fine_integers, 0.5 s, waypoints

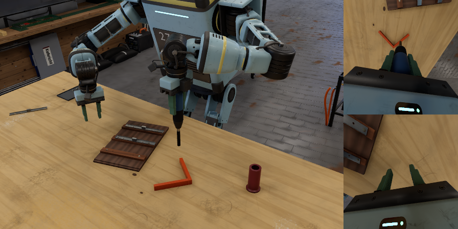R 462 -177 79, 0 0 -100, 89 -46 0, 46. L 451 270 259, 0 0 -100, -100 0 0, 35. Base. Camera 1262 930 836, -66 -56 -50, -63 78 -3
46230,-17705,7947,-26848,-16284,-86,4590,45051,27033,25865,22177,-22209,44,3525,0,0,0

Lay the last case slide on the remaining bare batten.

48859,-32597,7234,-30523,-7589,-140,4590,45019,27016,25995,22184,-22214,27,38,1,1,0
